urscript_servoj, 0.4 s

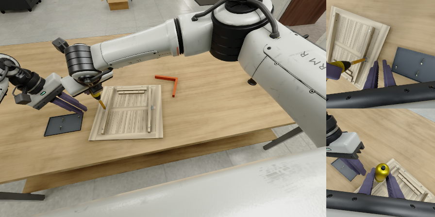R joints 95 -6 -104 78 -118 57 -113, 552 178 158, 54 31 -79, 50 -87 0, 32. L joints 46 37 -31 76 -110 98 -140, 532 258 65, 0 -38 -93, -36 86 -35, 13. Torso joints 342. Base. Head -12 55. Camera 141 -15 540, 56 -12 -82, -21 -98 0
servoj([1.6590, -0.1052, -1.8210, 1.3606, -2.0540, 0.9939, -1.9666]) # right
rq_move(191) # right
servoj([0.7988, 0.6417, -0.5382, 1.3268, -1.9181, 1.7054, -2.4357]) # left
rq_move(228) # left
set_torso([0.342])
set_base([0.000, 0.000, 0.0000])
set_head([-0.2095, 0.9588])

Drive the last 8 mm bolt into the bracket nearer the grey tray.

servoj([1.6602, -0.1038, -1.8205, 1.3639, -2.0552, 0.9947, -1.9647]) # right
rq_move(255) # right
servoj([0.8873, 0.6402, -0.6741, 1.2837, -2.0777, 1.7231, -2.7144]) # left
